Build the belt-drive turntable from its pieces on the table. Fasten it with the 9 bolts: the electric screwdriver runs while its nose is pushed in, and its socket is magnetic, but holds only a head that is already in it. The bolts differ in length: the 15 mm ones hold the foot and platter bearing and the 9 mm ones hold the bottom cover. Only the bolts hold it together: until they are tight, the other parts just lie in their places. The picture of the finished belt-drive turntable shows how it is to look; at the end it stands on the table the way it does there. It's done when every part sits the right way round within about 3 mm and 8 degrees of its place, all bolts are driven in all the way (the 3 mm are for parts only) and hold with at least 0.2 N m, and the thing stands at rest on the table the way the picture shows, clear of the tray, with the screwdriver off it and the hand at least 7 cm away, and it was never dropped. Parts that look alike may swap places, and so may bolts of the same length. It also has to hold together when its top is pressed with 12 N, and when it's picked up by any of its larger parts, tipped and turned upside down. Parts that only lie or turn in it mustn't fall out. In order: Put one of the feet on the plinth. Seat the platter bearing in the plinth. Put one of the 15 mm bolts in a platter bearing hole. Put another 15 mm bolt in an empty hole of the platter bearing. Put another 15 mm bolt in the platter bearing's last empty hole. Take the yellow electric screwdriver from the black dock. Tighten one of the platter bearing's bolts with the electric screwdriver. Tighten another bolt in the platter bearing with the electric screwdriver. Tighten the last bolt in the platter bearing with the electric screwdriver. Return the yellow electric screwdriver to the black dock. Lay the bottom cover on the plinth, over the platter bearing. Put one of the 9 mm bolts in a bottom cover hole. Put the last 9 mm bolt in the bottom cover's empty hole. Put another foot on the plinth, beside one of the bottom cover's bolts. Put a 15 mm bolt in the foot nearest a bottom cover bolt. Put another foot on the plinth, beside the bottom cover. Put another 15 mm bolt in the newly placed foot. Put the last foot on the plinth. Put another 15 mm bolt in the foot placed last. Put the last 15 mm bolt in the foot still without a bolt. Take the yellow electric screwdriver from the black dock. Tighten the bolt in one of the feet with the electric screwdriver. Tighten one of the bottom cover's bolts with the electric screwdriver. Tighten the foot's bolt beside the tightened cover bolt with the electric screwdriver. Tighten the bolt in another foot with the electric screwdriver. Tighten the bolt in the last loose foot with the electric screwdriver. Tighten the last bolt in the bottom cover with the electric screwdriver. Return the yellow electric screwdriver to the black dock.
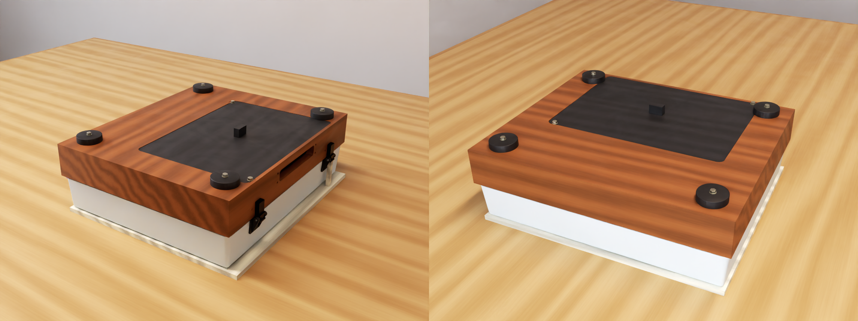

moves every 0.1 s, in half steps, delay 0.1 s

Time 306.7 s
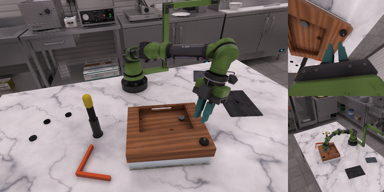C536 R543602353480597485560500420018e500563416

R504514491512548474500
R504514491510554475500
R504516491506560478500e499522492
R506518492503564482500
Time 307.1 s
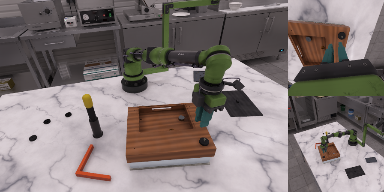C536 R544605351497600499527500404018e508569416

R501516488499568487500
R504520491499572492500
R503522492498574496500
R505522494498576499500
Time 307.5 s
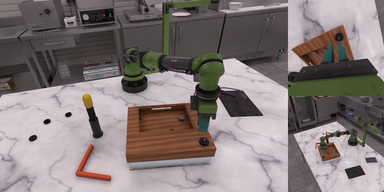C536 R544609349504600499476500403018e500570413

R503520492498576499500
R503520492500574500500
R502520494500568500500e504512498
R502518497500558500500
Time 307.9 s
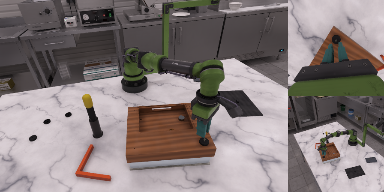C536 R545613348503600496429500430018e499571412

R500514497498542499500
R503512500498526499500
R501510498500512500500
hold
